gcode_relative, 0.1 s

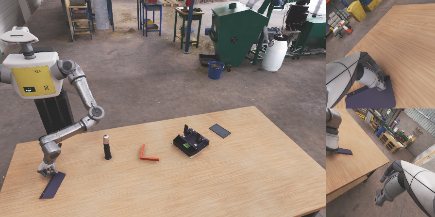R 620 -321 1019, 1 0 -100, 90 44 1, 13, tips 16 30 122, 18 71 123, 7 47 80, -11 43 71. L 606 79 769, 5 24 -97, 19 95 24, 0, tips 19 -45 123, 20 -56 124, 7 -48 68, -11 -47 60. Base. Camera 1572 480 1892, -78 23 -58, 26 97 4

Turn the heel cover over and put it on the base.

T1 G91 G1 X0.0 Y0.0 Z0.0 A0.0 B0.0 C0.0 S12.5
T2 G91 G1 X2.0 Y-9.3 Z-0.2 A0.0 B-0.1 C3.9 S0.6
